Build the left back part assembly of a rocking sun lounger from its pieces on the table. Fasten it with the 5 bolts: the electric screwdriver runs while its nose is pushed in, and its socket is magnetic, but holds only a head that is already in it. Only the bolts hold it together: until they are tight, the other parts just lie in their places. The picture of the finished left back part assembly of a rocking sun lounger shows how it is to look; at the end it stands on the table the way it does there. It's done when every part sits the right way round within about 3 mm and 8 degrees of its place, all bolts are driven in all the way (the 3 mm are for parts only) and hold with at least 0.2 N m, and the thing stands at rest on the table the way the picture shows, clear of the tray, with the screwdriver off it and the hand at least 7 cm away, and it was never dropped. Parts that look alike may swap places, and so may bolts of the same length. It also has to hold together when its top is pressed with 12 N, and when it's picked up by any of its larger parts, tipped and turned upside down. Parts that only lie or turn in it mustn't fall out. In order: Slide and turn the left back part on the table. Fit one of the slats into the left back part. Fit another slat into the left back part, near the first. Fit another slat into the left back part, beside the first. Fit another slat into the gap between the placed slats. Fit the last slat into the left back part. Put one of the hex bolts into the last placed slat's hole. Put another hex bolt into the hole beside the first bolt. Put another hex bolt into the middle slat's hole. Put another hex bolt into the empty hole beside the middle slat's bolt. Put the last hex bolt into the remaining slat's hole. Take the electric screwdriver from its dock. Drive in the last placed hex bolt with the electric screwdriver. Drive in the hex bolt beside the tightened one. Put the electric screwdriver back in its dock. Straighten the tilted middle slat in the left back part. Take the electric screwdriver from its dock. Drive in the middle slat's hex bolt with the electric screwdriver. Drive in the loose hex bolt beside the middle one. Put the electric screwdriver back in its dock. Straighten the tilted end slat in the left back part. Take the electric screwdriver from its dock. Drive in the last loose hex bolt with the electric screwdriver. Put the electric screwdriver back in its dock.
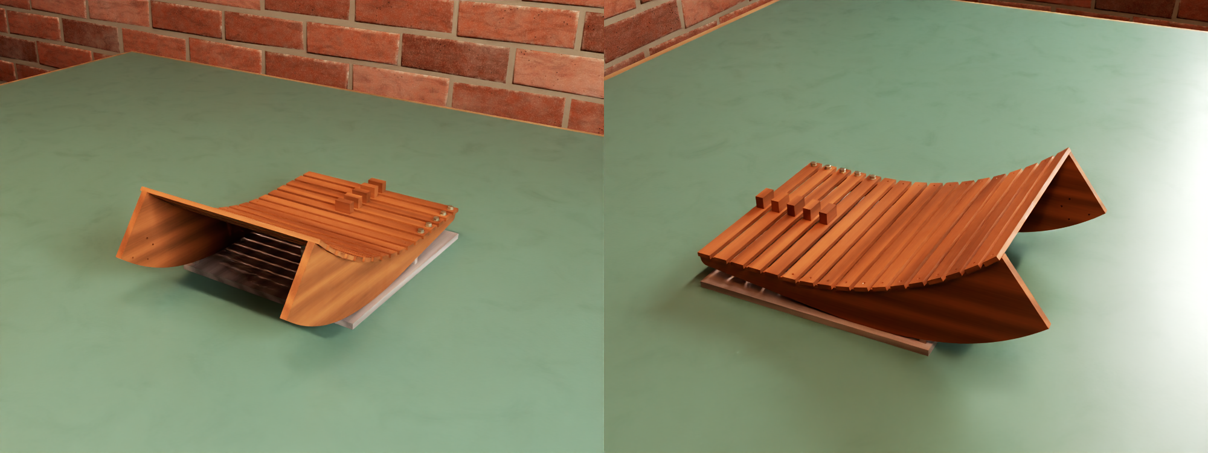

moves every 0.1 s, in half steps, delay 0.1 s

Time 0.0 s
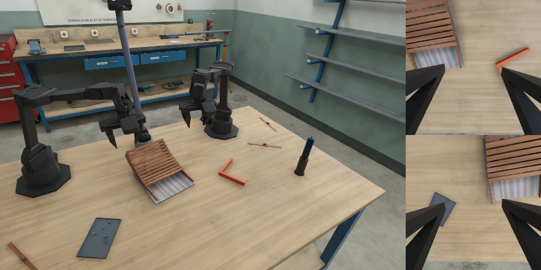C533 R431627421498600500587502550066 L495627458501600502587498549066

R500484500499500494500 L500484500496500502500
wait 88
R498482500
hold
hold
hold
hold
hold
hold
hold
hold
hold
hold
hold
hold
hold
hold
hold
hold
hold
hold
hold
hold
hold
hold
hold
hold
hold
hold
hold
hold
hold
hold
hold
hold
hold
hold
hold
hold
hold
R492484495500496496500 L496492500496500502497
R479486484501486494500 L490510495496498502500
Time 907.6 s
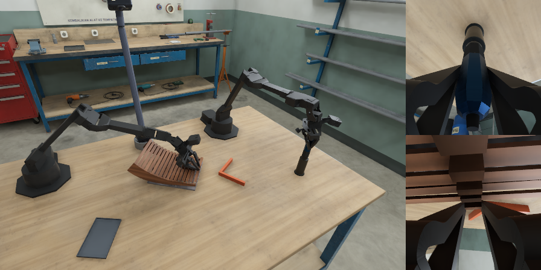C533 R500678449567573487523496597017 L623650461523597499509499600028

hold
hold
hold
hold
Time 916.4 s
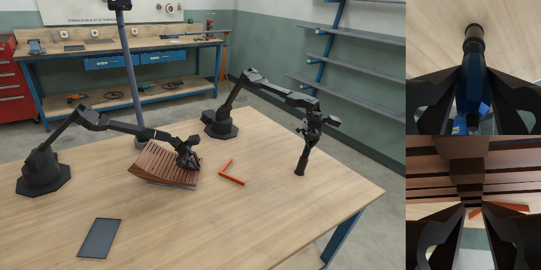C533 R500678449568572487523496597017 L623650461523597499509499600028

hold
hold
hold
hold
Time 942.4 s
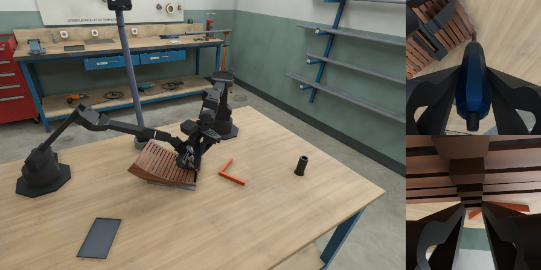C533 R500678449568572487523496597017 L497642429483597484576502435028

hold
hold
hold
hold
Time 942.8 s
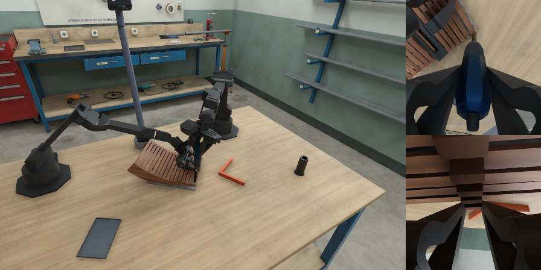C533 R500678449568572487523496597017 L497642429483597484576502435028

hold
hold
L502454500
hold
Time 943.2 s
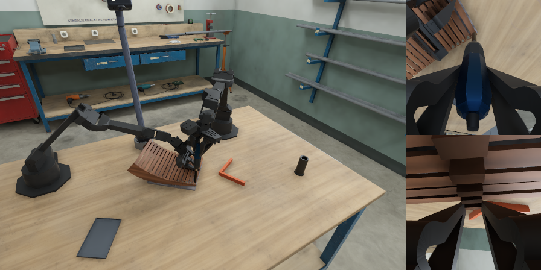C533 R500678449568572487523496597017 L497642429483597484576502435028

hold
hold
hold
hold
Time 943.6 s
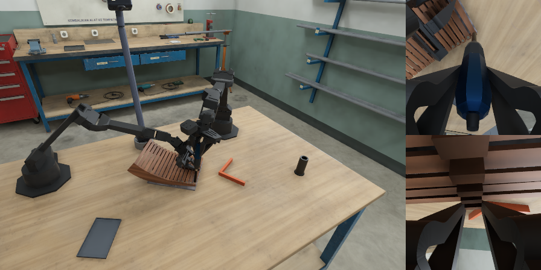C533 R500678449568572487523496597017 L497642429483597484576502435028

L500460500
L498474498494500503500
L496482496
L496484498496500502500
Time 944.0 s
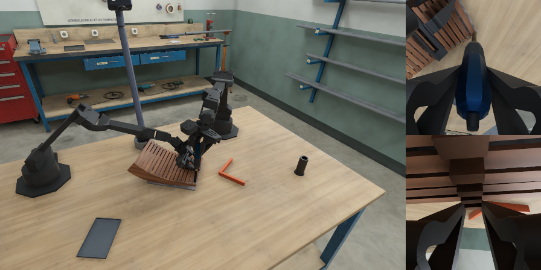C533 R500678449568572487523496597017 L497642429483597483576502435028

L496486498
L498488498498500502500
hold
L496486498
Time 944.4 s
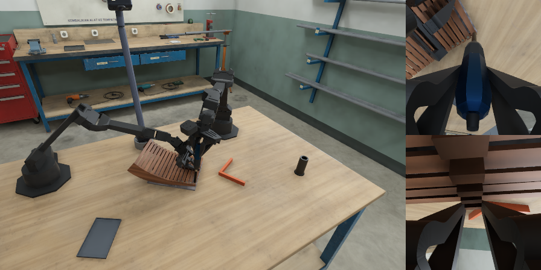C533 R500678449568572487523496597017 L497642429483597484576502435028

hold
hold
hold
hold
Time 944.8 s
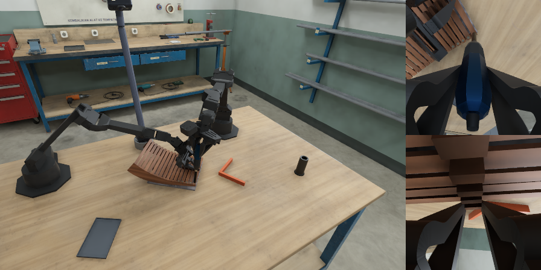C533 R500678449568572487523496597017 L497642429483597484576502435028

hold
hold
hold
hold
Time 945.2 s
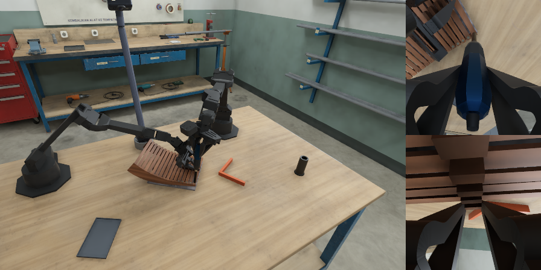C533 R500678449568572487523496597017 L497642429483597484576502435028

hold
hold
hold
hold
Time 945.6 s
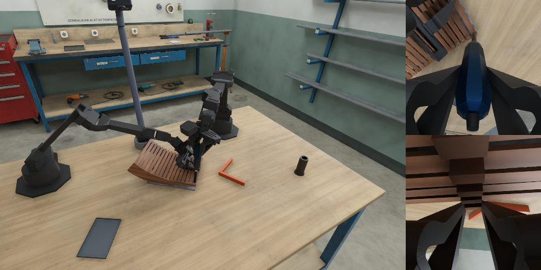C533 R500678449568572487523496597017 L497642428483597484576502435028

hold
hold
hold
hold
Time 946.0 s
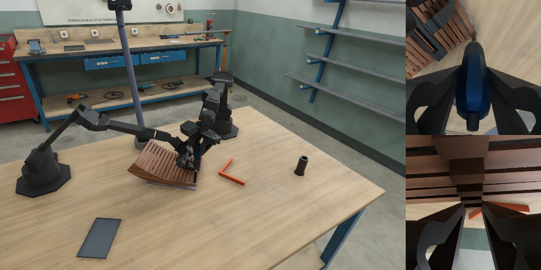C533 R500678449568572487523496597017 L497642428483597484576502435028

hold
hold
hold
hold
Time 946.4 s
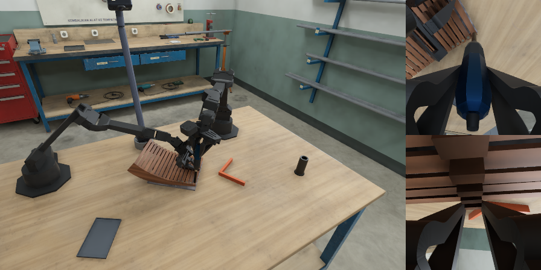C533 R500678449568572487523496597017 L497642428483597484576502435028

hold
hold
hold
hold
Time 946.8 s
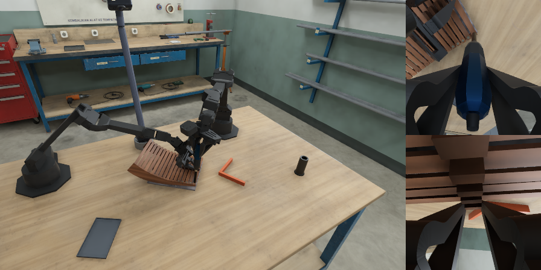C533 R500678449568572487523496597017 L497642428483597484576502435028

hold
hold
hold
hold
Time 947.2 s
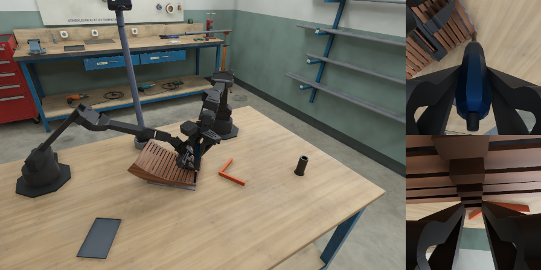C533 R500678449568572487523496597017 L497642428483597484576502435028

hold
hold
hold
hold
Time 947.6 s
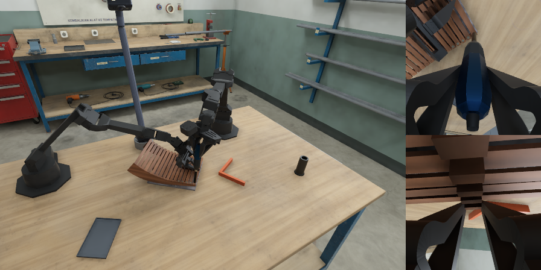C533 R500678449568572487523496597017 L497642428483597484576502435028

hold
hold
hold
hold
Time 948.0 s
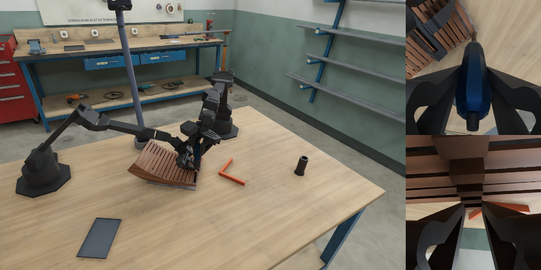C533 R500678449568572487523496597017 L497642428483597484576502435028

hold
hold
hold
hold
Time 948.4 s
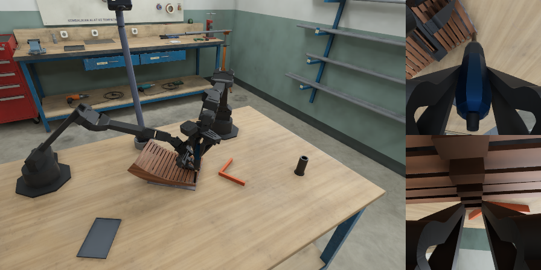C533 R500678449568572487523496597017 L497642428483597484576502435028

hold
hold
hold
hold
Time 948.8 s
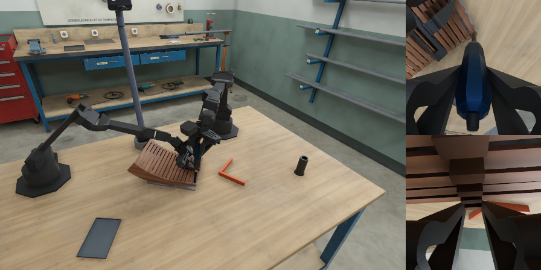C533 R500678449568572487523496597017 L497642428483597484576502435028

hold
hold
hold
hold
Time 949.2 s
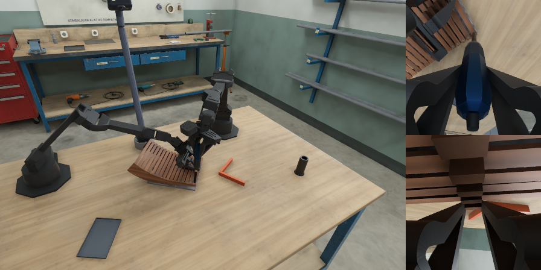C533 R500678449568572487523496597017 L497642428483597484576502435028

hold
hold
hold
hold
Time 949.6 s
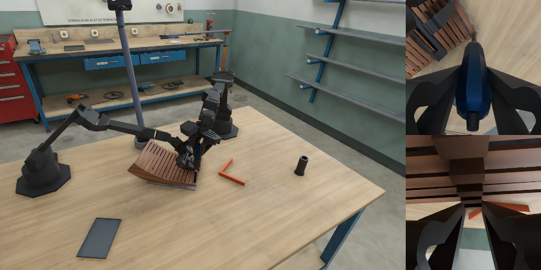C533 R500678449568572487523496597017 L497642428483597484576502435028

hold
hold
hold
hold
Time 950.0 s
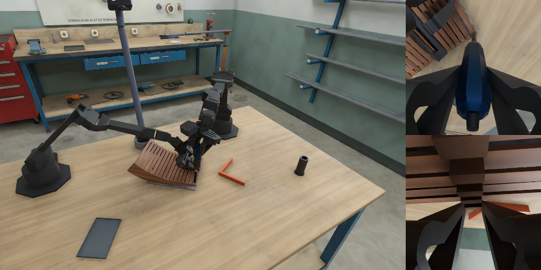C533 R500678449568572487523496597017 L497642428483597484576502435028

hold
hold
hold
hold
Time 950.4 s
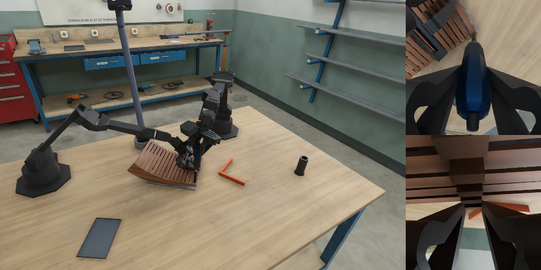C533 R500678449568572487523496597017 L497642428483597484576502435028

hold
hold
hold
L496482496
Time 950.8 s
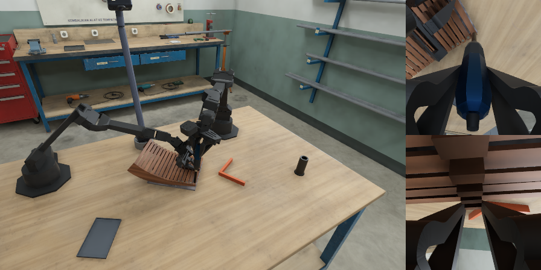C533 R500678449568572487523496597017 L497642428483597484576502435028

L496480496
hold
L494482496
hold
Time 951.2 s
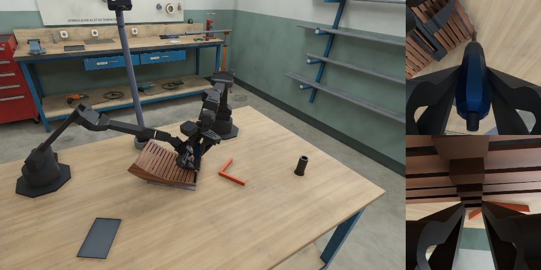C533 R500678449568572487523496597017 L497642428483597484576503435028

L494484496496500504500
hold
hold
hold
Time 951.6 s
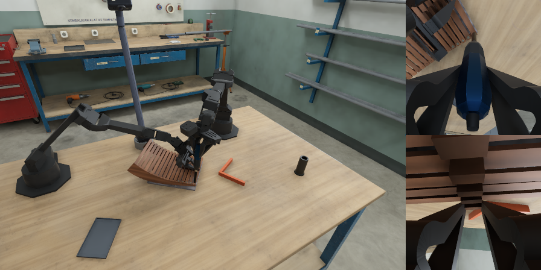C533 R500678449568572487523496597017 L497642428483597484576503435028

hold
hold
hold
hold
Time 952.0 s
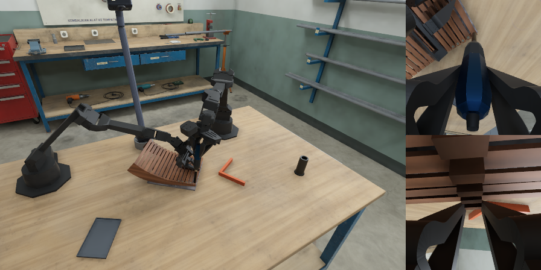C533 R500678449568572487523496597017 L497642428483597484576503435028

hold
hold
hold
hold
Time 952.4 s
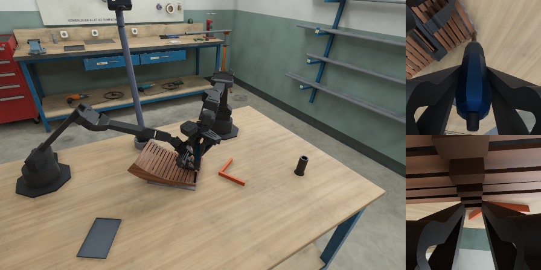C533 R500678449568572487523496597017 L497642428483597484576503435028

hold
hold
hold
hold
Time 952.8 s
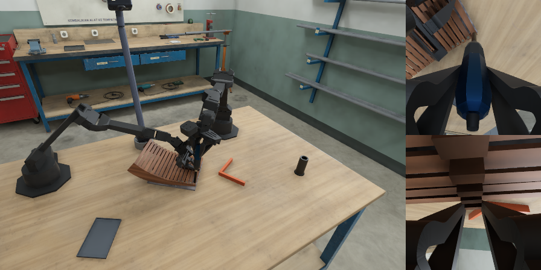C533 R500678449568572487523496597017 L497642428483597484576503435028

hold
hold
hold
hold
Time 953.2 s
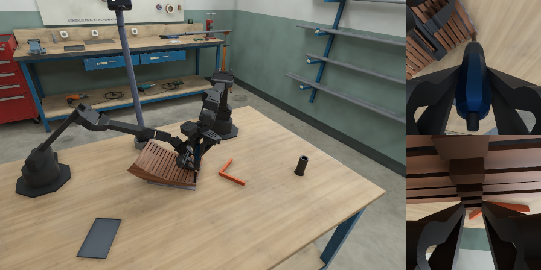C533 R500678449568572487523496597017 L497642428483597484576503435028

hold
hold
hold
hold
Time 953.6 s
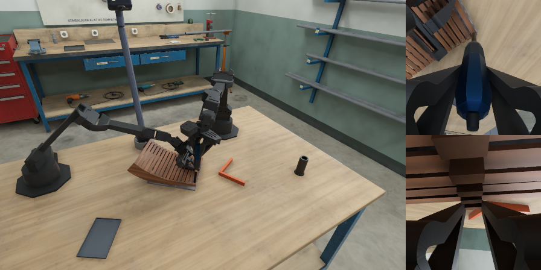C533 R500678449568572487523496597017 L497642428483597484576503435028

hold
hold
hold
hold
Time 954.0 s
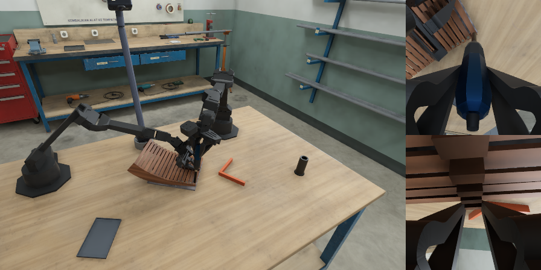C533 R500678449568572487523496597017 L497642428483597484576503435028

hold
hold
hold
hold
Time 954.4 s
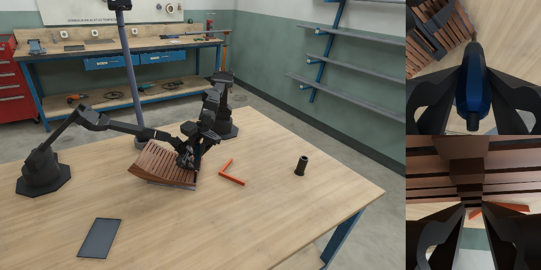C533 R500678449568572487523496597017 L497642428483597484576503435028

hold
hold
hold
hold
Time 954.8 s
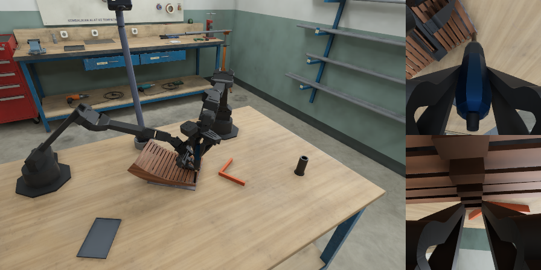C533 R500678449568572487523496597017 L497642428483597484576503435028

hold
hold
hold
hold
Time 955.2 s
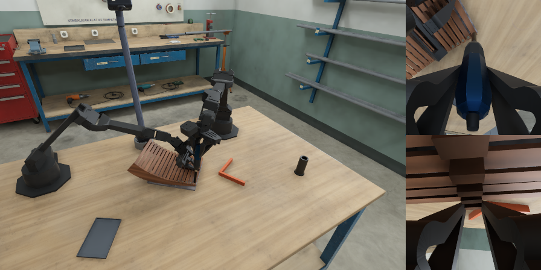C533 R500678449568572487523496597017 L497642428483597484576503435028

hold
hold
hold
hold
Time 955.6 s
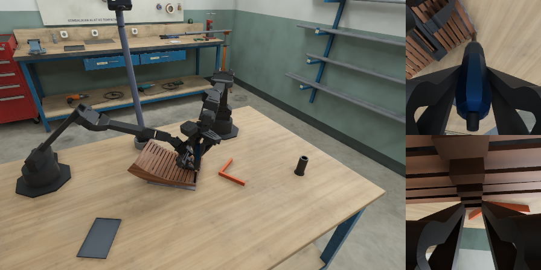C533 R500678449568572487523496597017 L497642428483597484576503435028

hold
hold
hold
hold
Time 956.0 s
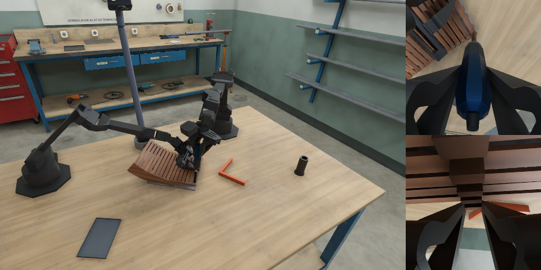C533 R500678449568572487523496597017 L497642428483597484576503435028

hold
hold
hold
hold
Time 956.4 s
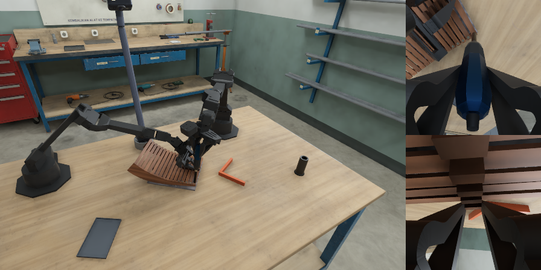C533 R500678449568572487523496597017 L497642428483597484576503435028

hold
hold
hold
hold
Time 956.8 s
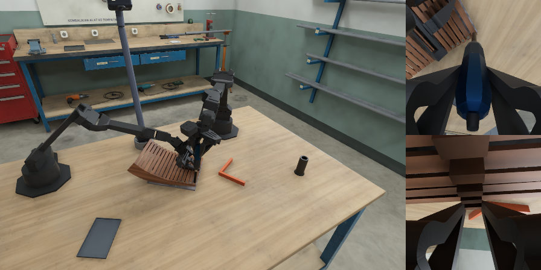C533 R500678449568572487523496597017 L497642428483597484576503435028

hold
hold
hold
hold
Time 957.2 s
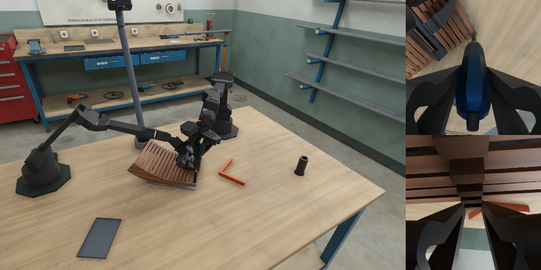C533 R500678449568572487523496597017 L497642428483597484576503435028

hold
hold
hold
hold
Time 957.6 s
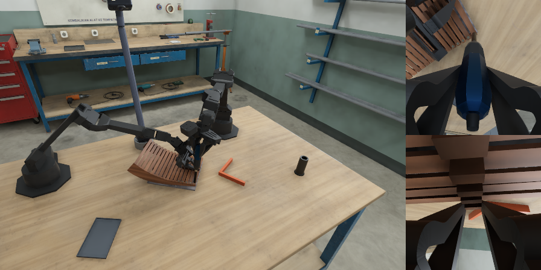C533 R500678449568572487523496597017 L497642428483597484576503435028

hold
hold
hold
L496482496
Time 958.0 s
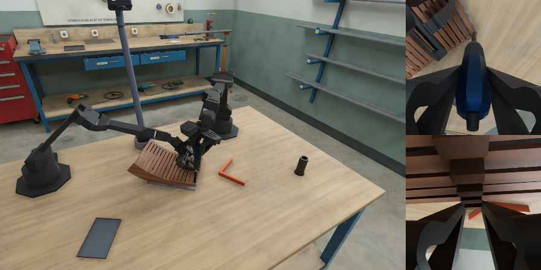C533 R500678449568572487523496597017 L497642428483597484576503435028

L496480496
hold
L496482496
L494482496496500504500
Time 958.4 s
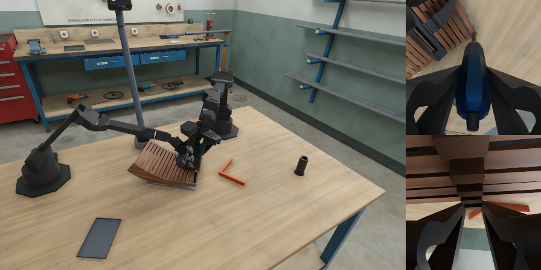C533 R500678449568572487523496597017 L497642428483597485576503435028

L494484496
hold
hold
L492486495
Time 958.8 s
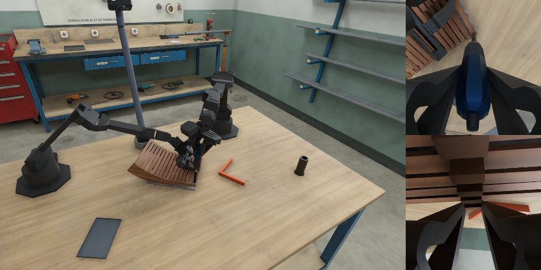C533 R500678449568572487523496597017 L497642428483597485576503435028

hold
hold
hold
hold
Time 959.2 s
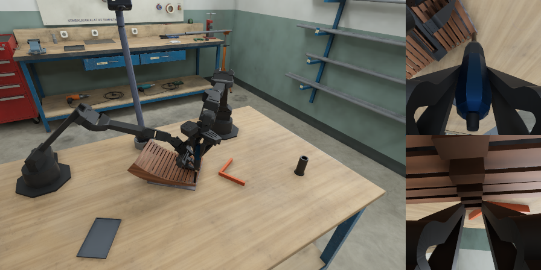C533 R500678449568572487523496597017 L497642428483597485576503435028

hold
hold
hold
hold
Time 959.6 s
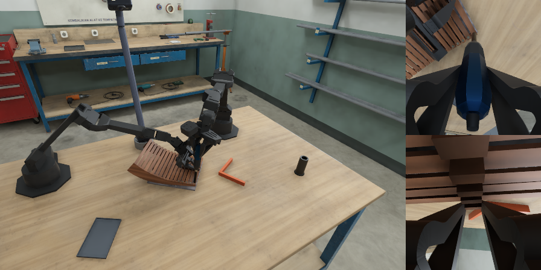C533 R500678449568572487523496597017 L497642428483597485576503435028

hold
hold
hold
hold
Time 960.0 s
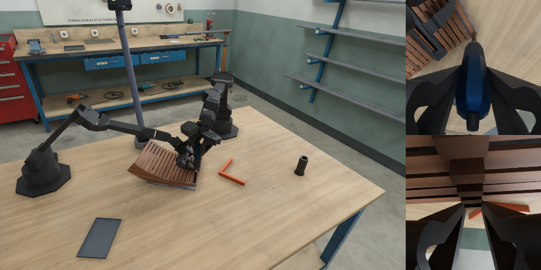C533 R500678449568572487523496597017 L497642428483597485576503435028

hold
hold
hold
hold
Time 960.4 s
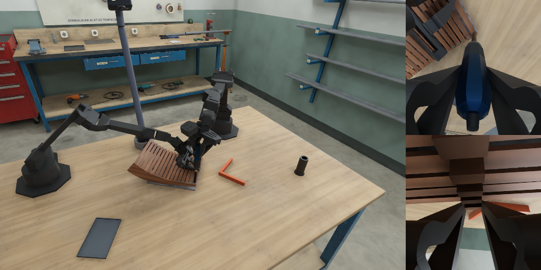C533 R500678449568572487523496597017 L497642428483597485576503435028

hold
hold
hold
hold
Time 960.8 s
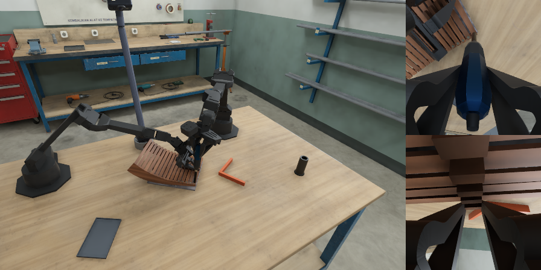C533 R500678449568572487523496597017 L497642428483597485576503435028

hold
hold
hold
hold
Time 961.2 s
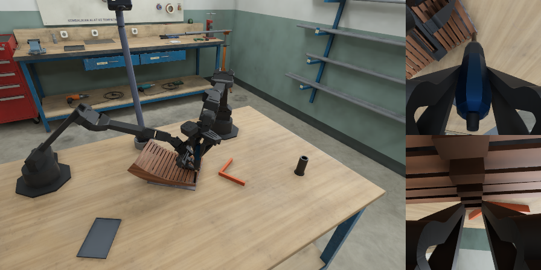C533 R500678449568572487523496597017 L497642428483597485576503435028

hold
hold
hold
hold
